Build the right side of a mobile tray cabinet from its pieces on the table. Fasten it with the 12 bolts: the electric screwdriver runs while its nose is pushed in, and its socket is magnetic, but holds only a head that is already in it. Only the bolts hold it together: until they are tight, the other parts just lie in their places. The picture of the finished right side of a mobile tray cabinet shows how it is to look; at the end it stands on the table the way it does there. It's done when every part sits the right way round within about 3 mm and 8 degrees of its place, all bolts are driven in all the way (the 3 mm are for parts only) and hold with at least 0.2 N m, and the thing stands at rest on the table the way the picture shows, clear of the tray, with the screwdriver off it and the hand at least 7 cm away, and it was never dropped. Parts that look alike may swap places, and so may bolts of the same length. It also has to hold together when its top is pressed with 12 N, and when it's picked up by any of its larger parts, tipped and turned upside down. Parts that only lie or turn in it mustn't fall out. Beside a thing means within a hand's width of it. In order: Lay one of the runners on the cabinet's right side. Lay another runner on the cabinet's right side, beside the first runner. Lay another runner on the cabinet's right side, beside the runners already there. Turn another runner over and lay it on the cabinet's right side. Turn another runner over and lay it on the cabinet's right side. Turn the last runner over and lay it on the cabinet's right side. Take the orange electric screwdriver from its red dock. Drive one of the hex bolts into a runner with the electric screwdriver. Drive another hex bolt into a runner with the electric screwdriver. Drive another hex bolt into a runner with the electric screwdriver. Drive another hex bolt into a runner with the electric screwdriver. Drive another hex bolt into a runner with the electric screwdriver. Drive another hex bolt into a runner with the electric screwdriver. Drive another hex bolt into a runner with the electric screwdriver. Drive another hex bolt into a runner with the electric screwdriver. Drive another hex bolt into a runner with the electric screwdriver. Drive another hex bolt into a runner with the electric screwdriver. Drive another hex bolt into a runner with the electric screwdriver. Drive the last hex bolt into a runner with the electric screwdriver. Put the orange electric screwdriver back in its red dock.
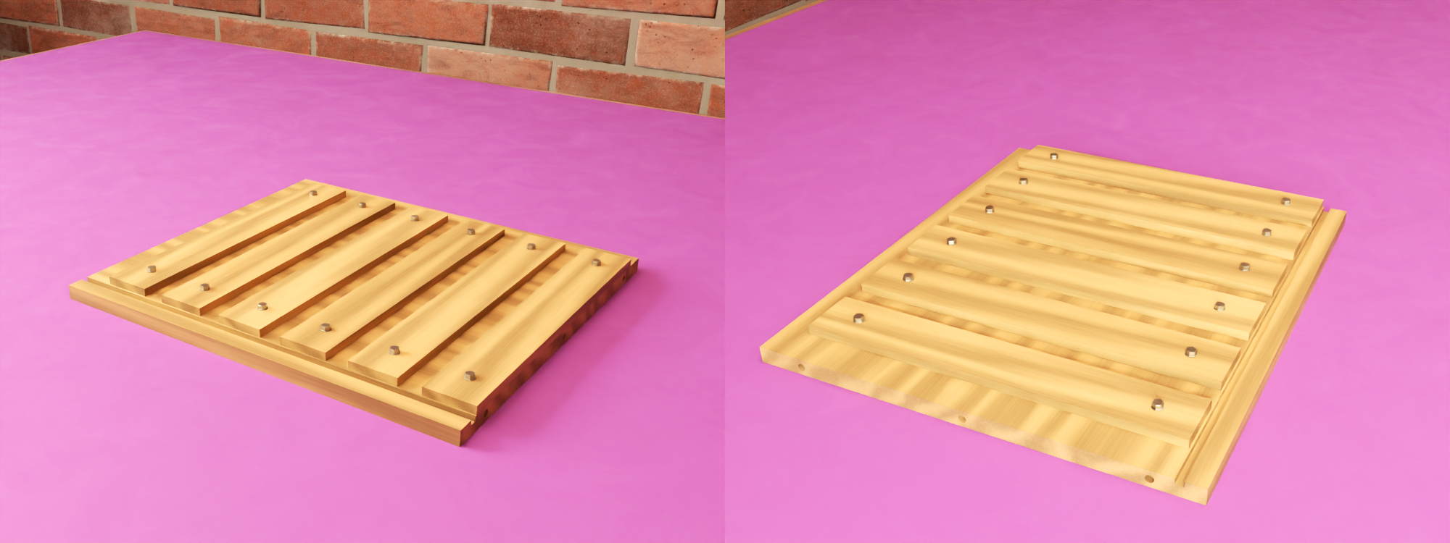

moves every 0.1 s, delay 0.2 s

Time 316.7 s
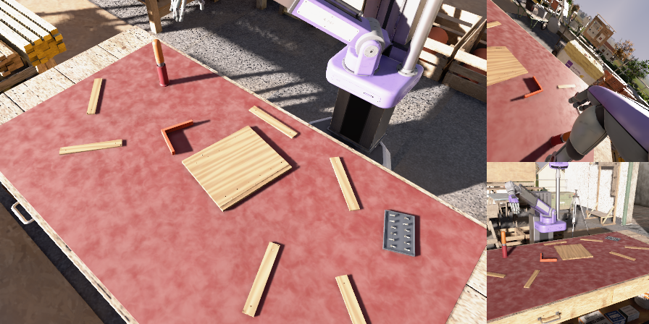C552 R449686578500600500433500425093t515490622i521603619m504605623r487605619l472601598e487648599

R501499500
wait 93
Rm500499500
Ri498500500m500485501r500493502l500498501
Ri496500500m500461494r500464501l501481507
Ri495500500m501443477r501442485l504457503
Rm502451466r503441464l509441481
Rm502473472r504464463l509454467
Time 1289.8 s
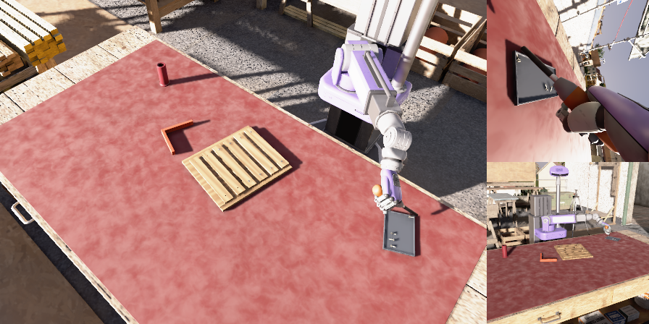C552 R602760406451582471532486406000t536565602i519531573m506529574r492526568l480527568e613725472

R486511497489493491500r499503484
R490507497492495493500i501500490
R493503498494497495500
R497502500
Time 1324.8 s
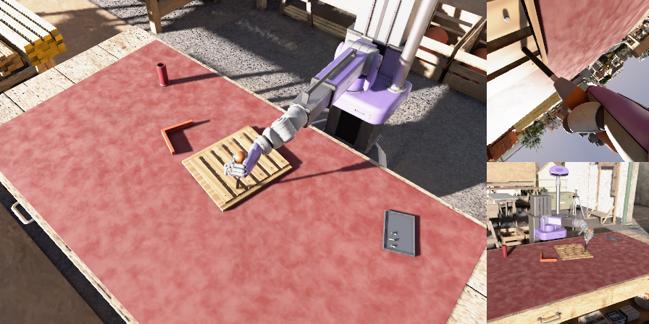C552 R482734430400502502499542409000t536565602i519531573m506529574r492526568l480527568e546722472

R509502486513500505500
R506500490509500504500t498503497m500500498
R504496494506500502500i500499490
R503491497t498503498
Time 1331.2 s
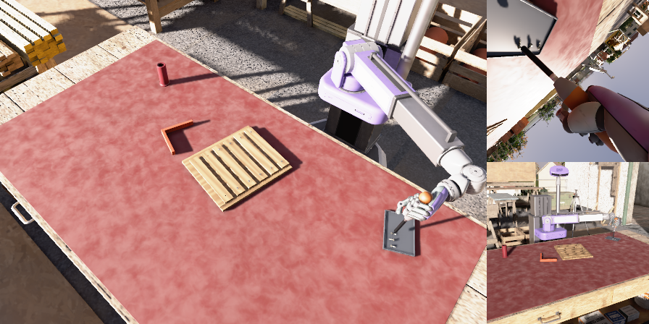C552 R609733396403500525475523406000t536565602i519532574m506529574r492526568l480527568e657725434

hold
hold
hold
hold
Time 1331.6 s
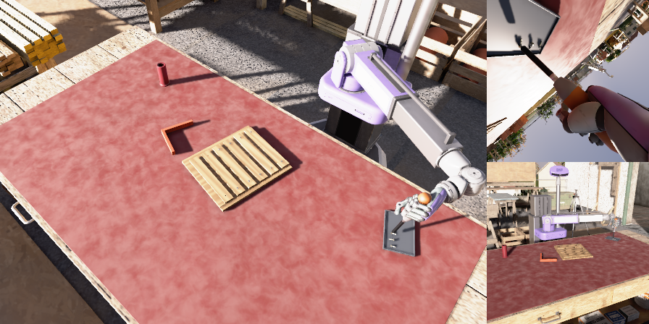C552 R608734396403498525475523406000t536565602i519531574m506529574r492526568l480527568e657726434

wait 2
R500498501499500500500
hold
Rm500499498
R499500502
R499501502
R499502501
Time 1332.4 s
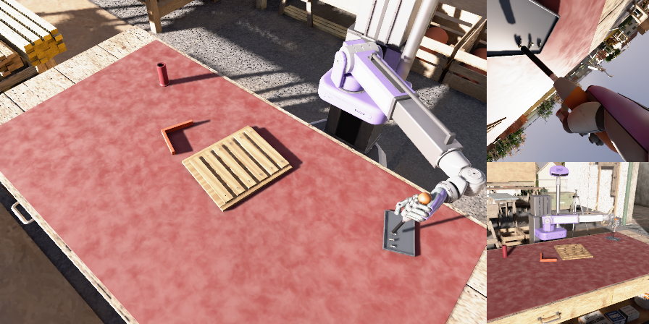C552 R609734396403498525475522406000t536565602i519531574m506529574r492526568l480527568e657726434

hold
R498500500
R498500501m499500497
R498500501
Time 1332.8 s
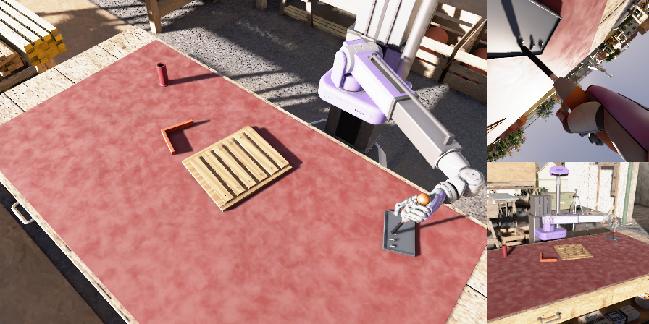C552 R608735396403498525475523406000t536565602i519531574m506528574r492526568l480527568e657728434

hold
Rt498504498
R500499500m500500498
hold
Rm501500498
hold
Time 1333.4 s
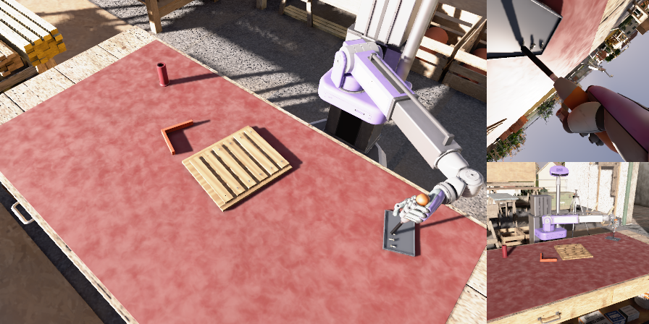C552 R608735396403498525475523406000t536565602i519531574m505529574r492526568l480527568e656728434

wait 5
R500498501i501500491
hold
R500499501
R499499502500501499500
R500499502
R503498504500500500500
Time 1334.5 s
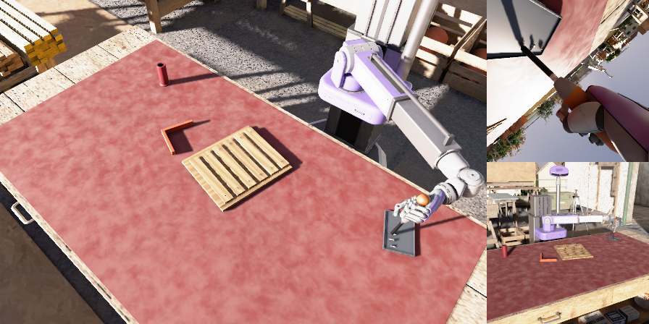C552 R608735396403498525475523406000t536565602i519531573m506529574r492526568l480527568e657728433

R506498505500498500500
R506499506
R505499506500498499500
R506499506500498499500
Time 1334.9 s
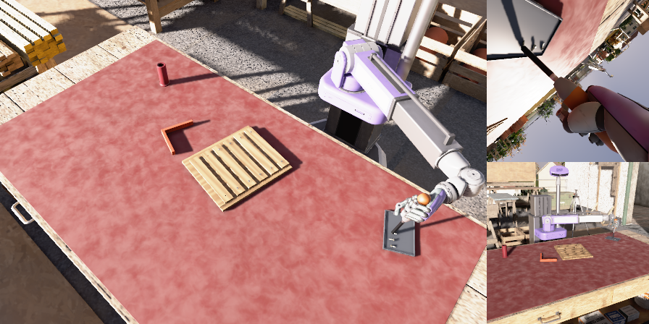C552 R610735397403498525476523406000t536565602i519531573m506529574r492526568l480527568e658728435

R506499506500497499500
R506499506r500503484
R506499506500498500500
R507499505500498500500m499501497
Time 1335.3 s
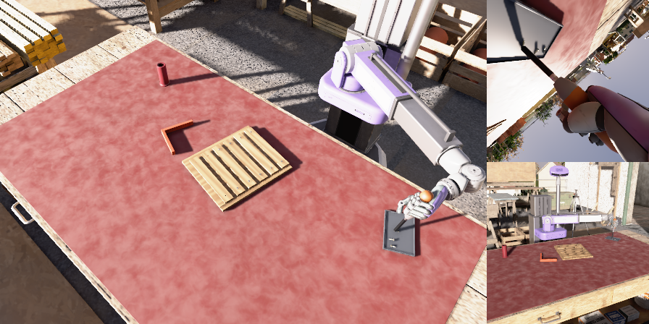C552 R612735399402499522479523405000t536565602i519531573m506529574r492526568l480527568e659728439

R506499505500497500500t497503498
R506499506
R506499506500498499500m500500498
R506499506500498499500
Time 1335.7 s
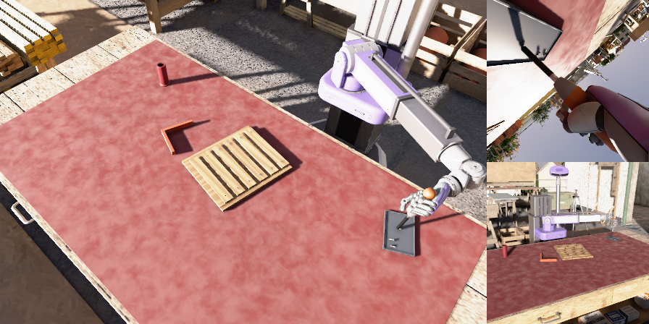C552 R614735400402498519481523404000t536565602i519532573m505529574r492526568l480527568e661728441

R506499506500497499500
R506499506500497500500
R506499506m501500498
R506499505500498500500l502500486
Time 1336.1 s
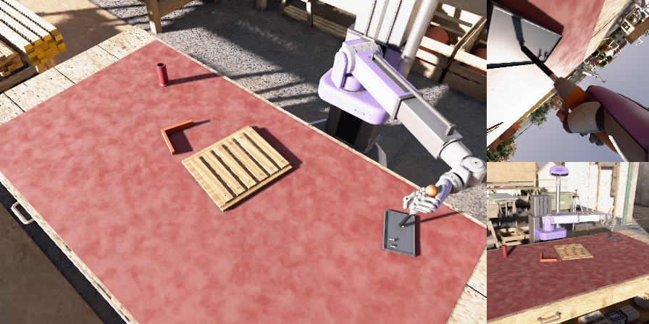C552 R616735402401499516484523404000t536566601i519532573m505529574r492526568l480527568e662728445

R506499505500498499500i501499491
R506499506500497499500t498502499m500499498
R506499506
R506498506500498500500
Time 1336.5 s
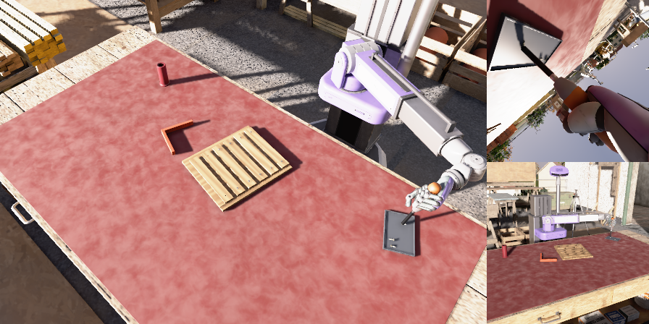C552 R619735404401498513487523403000t536566601i519531574m506529574r492526568l480527568e664728448

R506499505500498500500
R506499506500497499500
R506499506500497499500
R506499506t499503499l503501485
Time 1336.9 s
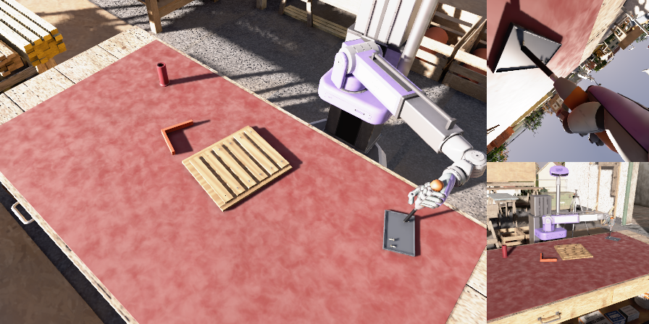C552 R622735406400498510490523403000t536565601i519531573m506529574r492526568l480527568e665728451

R505499505500498500500
R505499505500498500500m500500497
R505499505500497499500
R504499505500496499500
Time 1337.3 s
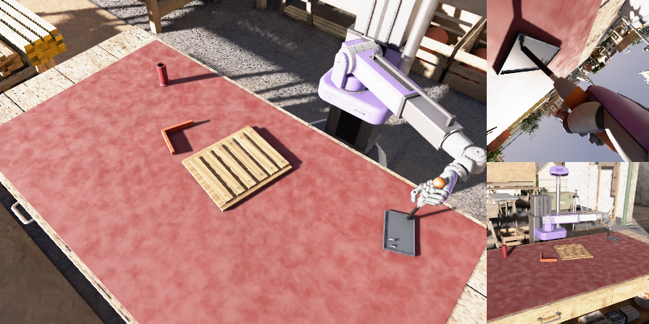C552 R624735408400498506494523403000t536565602i519531573m506529574r492526568l480527568e667728456

R502499504500495499500
R501499503500494500500
R501499502500494500500
R501499501500494499500
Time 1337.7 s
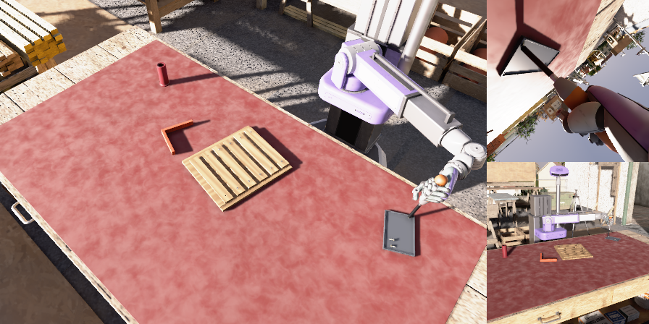C552 R626735409400498501498523403000t536565602i519531573m506529574r492526568l480527568e667728459

R502499501500495499500
R502499501m500500498
R502499500
R502499500
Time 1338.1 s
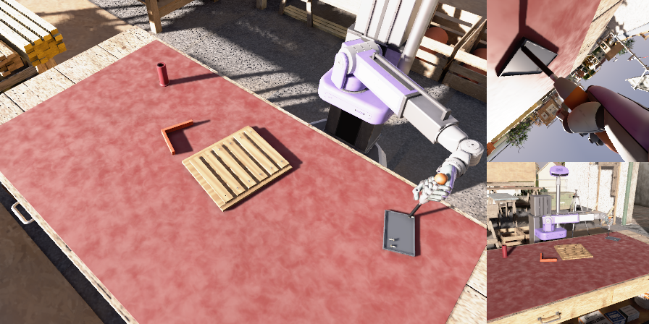C552 R627735409400498493506522403000t536565602i519531573m506529574r492526568l480527568e665728463

Rt498504498
Rl502500486
R501499501
hold
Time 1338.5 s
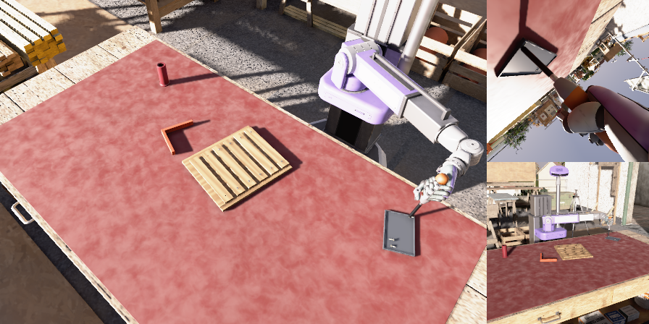C552 R627735409400497493506522403000t536565602i519531574m506529574r492526568l480527568e666728462

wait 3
Ri500500491
hold
R499499500
R497498499
R497497499
R498496499
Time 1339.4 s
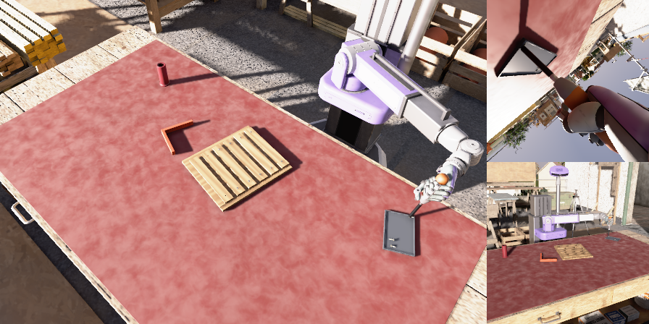C552 R627735409400497493506522403000t536565602i519531573m506529574r492526568l480527568e665728462

R496495500501500497500i501500492l503501485
R492495500501500494500
R487496500501499489500
R483497499501499484500
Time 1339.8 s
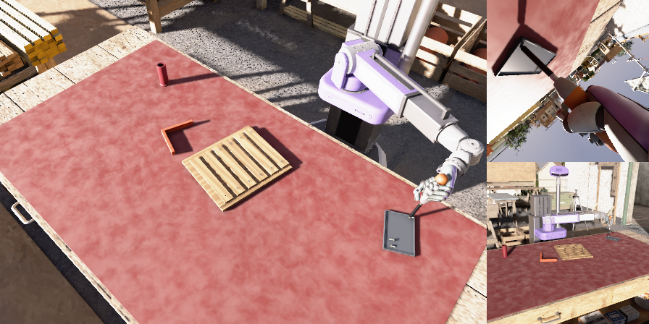C552 R625735408400501493507523403000t536565602i519532573m506529574r492526568l480528568e664726462

R481500499502499482500
R482503499501500481500r499502484l502500485
R485506500501500481500
R488507500500500480500
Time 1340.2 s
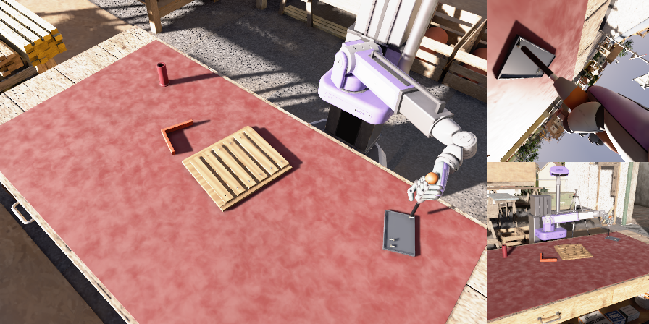C552 R619735407402520492512523404000t536565602i519532574m506529574r492526568l480528568e658720461

R489508501499499480500
R489511502498499481500
R490513503498500481500
R491514503498500480500t497503498i501499492
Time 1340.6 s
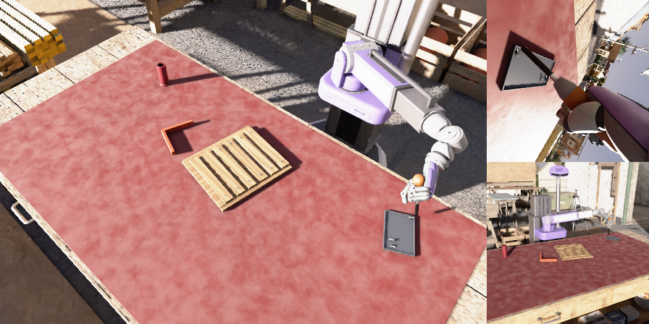C552 R615741407412546491519519404000t536565602i519532574m506529574r491526568l480527568e646714462

R491515503497500480500r500503484
R491516504497500481500
R491516505497500483500
R493514505497500485500t498503498
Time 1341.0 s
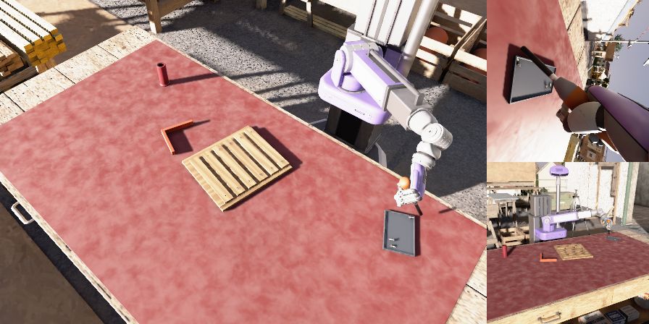C552 R612747408424564490522511403000t536565602i519531574m506529574r491526568l480527568e638714463

R494510504497500488500
R496505502498500492500i502500491
R497502501499500495500
hold
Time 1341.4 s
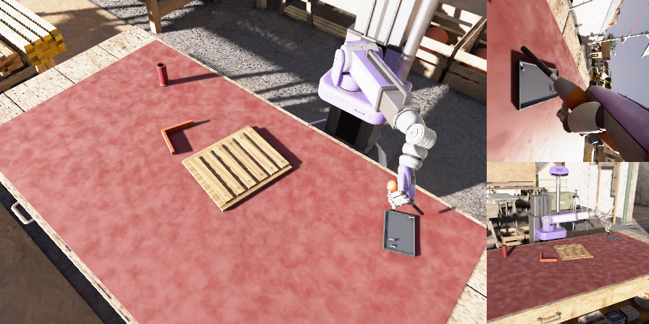C552 R610754409437576488524504403000t535566601i519531574m506529574r492526568l480527568e630716466

Rl503501485
hold
hold
Rt499503499
hold
hold
Rr500503484
Ri501499492
hold
Rl502500485
hold
Ri500500491
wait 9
R497500500499499498500i501499492
R493502500497498496500
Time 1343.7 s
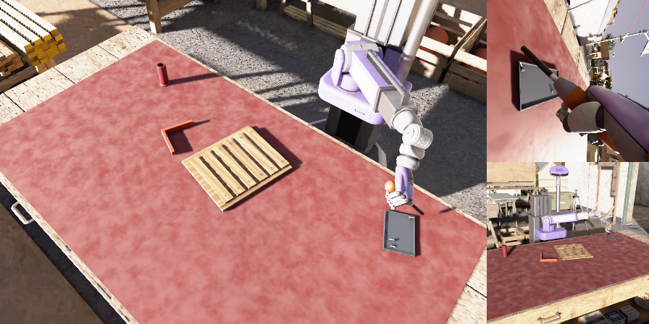C552 R609754409439578487524503403000t536565602i519532573m506529574r492526568l480527568e628716466

R486508500494496493500
R480513499492494490500l503501485
R477518497490493487500
R476518495489493486500
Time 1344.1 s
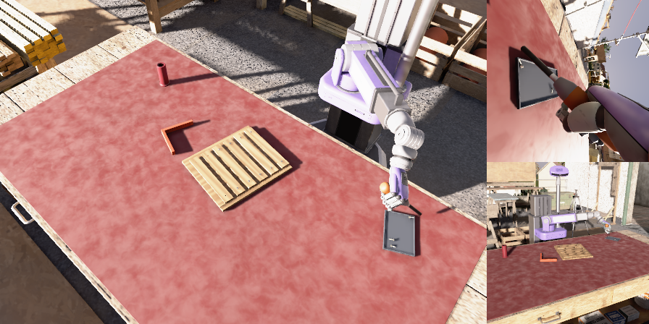C552 R606757408444581481527497404000t536565602i519531574m506529574r492526568l480527568e624718468

R478517495489494486500t498503498
R481513496490495488500
R487508498493496492500
R492503499496497495500
